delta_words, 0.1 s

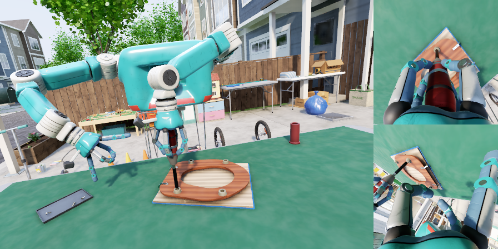R -278 252 618, 69 71 15, -22 0 98, 16, tips 0 -15 111, 96 0 109, 0 15 111, -95 0 110. L -69 219 546, -2 100 -1, -98 -2 21, 27, tips 0 23 122, 17 0 122, 0 -17 122, -24 0 122. Base. Camera 382, -3 25 97, 99 12 0

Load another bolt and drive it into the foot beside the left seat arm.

R right 0 open 1t500500500i500500500m500501501r498500498 L right 1 down 2 close 15t499471482i468507477m495533476r541505467 B500500500
